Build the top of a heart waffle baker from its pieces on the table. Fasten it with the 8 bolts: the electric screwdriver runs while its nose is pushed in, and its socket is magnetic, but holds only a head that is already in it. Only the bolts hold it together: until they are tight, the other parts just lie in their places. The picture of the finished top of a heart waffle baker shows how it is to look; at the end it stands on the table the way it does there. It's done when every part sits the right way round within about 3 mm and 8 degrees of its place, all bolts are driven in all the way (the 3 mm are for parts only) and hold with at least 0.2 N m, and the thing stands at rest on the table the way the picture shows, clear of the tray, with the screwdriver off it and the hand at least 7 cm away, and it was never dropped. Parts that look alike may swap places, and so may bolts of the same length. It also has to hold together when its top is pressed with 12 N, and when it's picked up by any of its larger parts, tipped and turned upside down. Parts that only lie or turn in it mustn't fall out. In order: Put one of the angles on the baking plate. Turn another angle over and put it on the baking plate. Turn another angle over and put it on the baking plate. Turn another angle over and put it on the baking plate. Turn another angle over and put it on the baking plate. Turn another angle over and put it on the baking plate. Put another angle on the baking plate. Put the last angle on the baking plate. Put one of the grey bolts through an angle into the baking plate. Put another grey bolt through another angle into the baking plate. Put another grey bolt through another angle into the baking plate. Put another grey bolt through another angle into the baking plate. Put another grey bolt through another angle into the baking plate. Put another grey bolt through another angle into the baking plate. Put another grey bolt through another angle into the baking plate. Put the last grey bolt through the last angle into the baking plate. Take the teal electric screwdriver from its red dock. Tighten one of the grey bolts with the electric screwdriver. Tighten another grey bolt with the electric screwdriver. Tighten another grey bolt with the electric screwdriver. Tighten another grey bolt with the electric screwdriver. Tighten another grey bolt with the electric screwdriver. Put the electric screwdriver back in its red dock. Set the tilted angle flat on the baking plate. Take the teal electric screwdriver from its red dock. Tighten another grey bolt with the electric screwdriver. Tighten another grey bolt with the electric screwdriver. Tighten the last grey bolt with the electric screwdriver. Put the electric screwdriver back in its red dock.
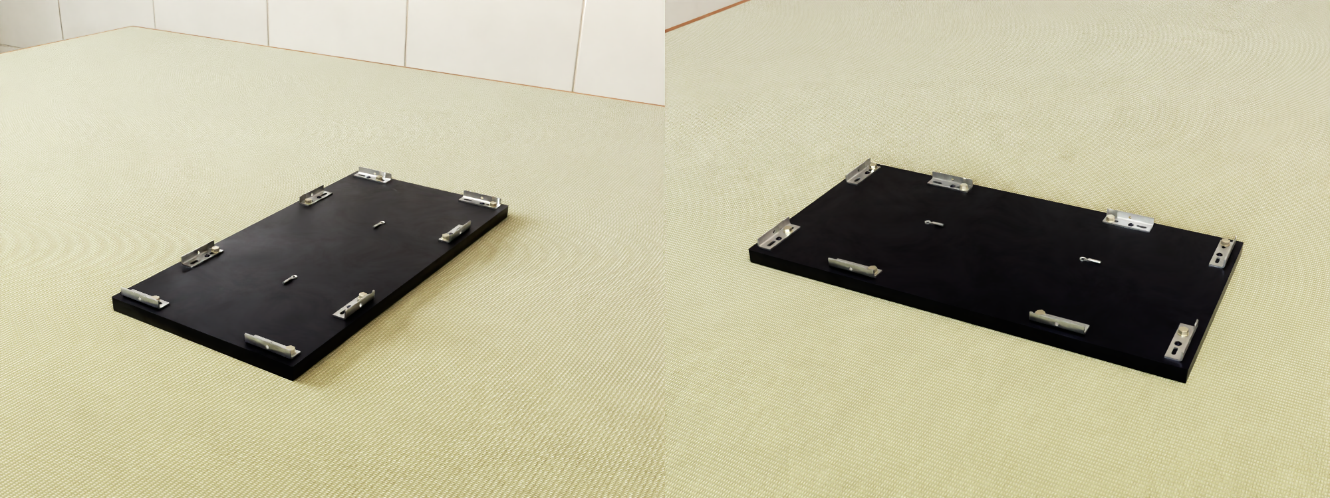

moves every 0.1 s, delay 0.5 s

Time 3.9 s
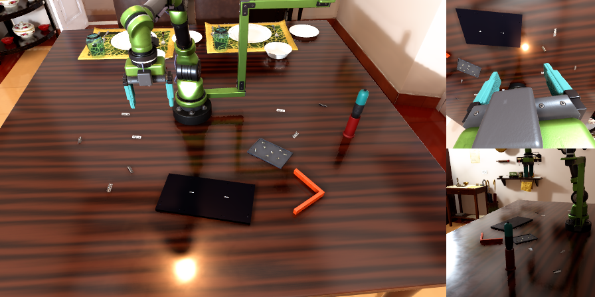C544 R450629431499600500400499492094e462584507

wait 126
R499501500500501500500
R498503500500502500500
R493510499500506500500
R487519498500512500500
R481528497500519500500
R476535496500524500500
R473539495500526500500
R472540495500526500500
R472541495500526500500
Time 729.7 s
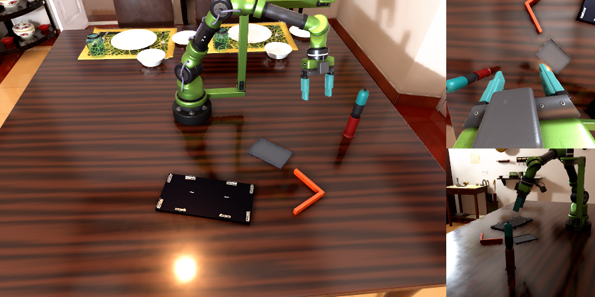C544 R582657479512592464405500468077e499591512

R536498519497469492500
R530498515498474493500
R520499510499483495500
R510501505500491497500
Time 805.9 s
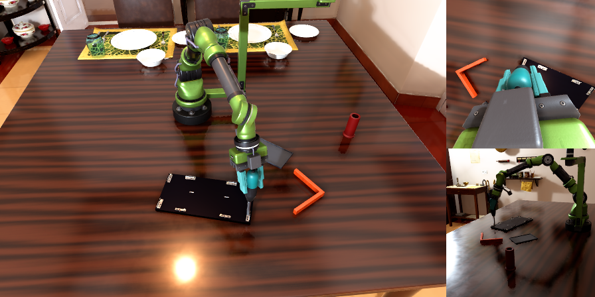C544 R519677394512594469407500462040e482600480

hold
hold
hold
hold
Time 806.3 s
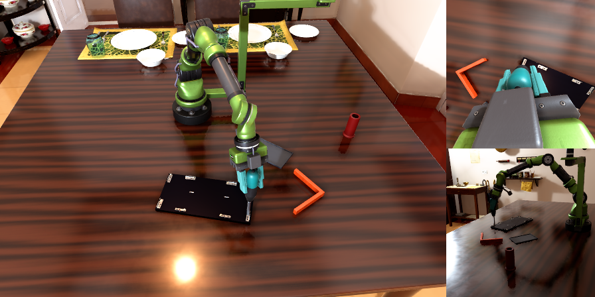C544 R519677395512594469407499463040e482600481

hold
hold
hold
hold
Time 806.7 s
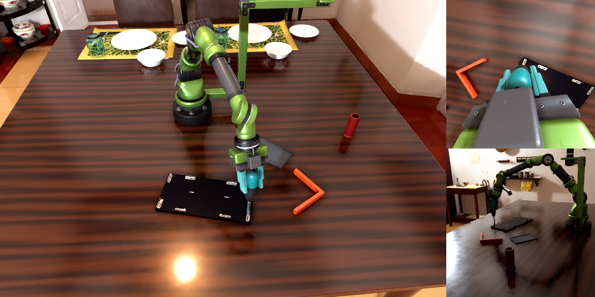C544 R519677395512594469407500463040e482600481

hold
hold
hold
R498503500500500498500
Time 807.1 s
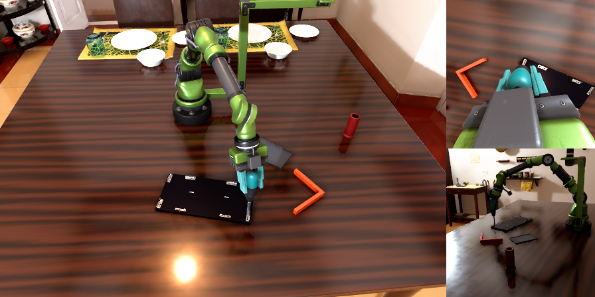C544 R519677395512594469407500463040e482600481

R496500499501500496500
R492500498503500493500
R488502497505500490500
R486504496506500487500
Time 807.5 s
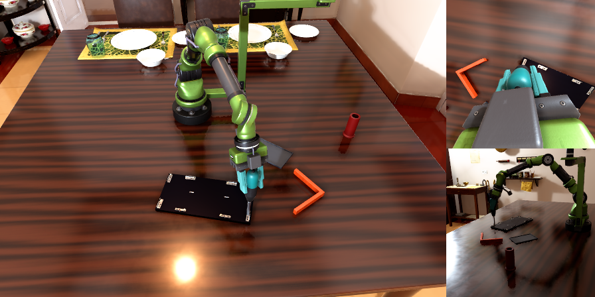C544 R519677395512594469407500463040e482600481

R485505495506500487500
R486505495506500487500
R487505495506500488500
R490505496505500491500
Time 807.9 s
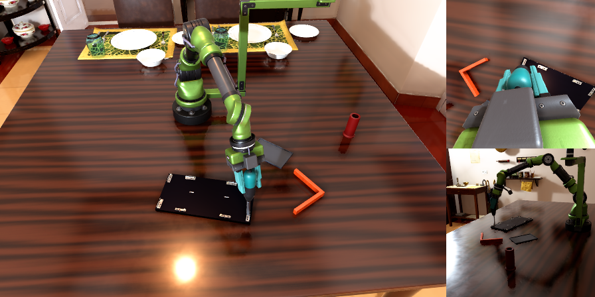C544 R517676394518594471407506463040e479600480

R494504498503500494500
R497503500502500497500
R499502501501500499500
R500500501
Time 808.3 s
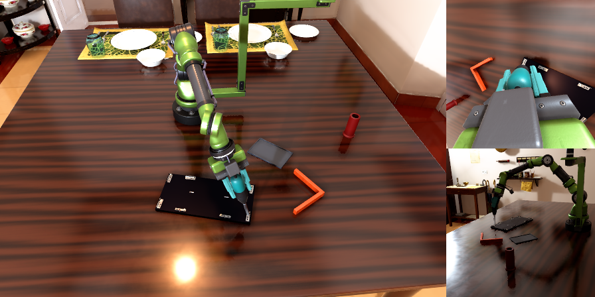C544 R511677392535591477410525463040e468602475

R499498500
R499495500
R500490501500500502500
R503483505498500505500
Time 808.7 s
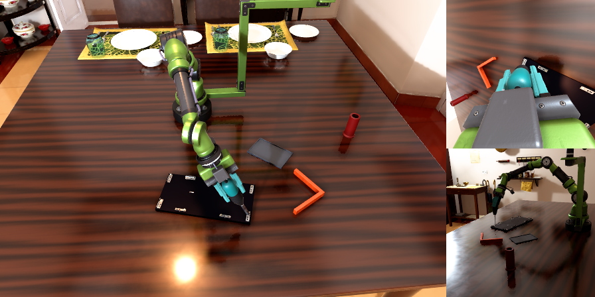C544 R507678390546587482414538465040e463605473

R506480509497500508500
R506485517496500510500
R503491527496500512500
R499494536495501512500
